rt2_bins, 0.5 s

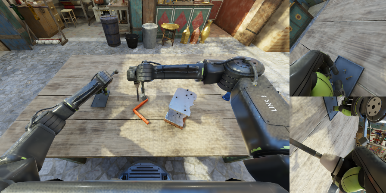R 583 36 171, 73 -32 -61, 24 95 -20, 0, tips 15 43 122, 21 50 125, 4 44 121, -12 47 122, -27 89 109. L 575 292 31, 1 1 -100, -51 -86 -1, 4, tips 17 -33 106, 18 -61 108, 6 -44 74, -10 -40 66, -21 -39 59. Base. Head 0 50. Camera 101 1 570, 64 0 -77, 0 -100 0

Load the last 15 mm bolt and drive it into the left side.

0 128 128 128 128 128 128 255 128 128 128 128 128 128 128 128 128 128 128 128 128 128 128 133 128 128 133 124 64 244 128 128 128 128 128 128 128 128 128 128 128 128 128 128 128 128 128 128 128 128
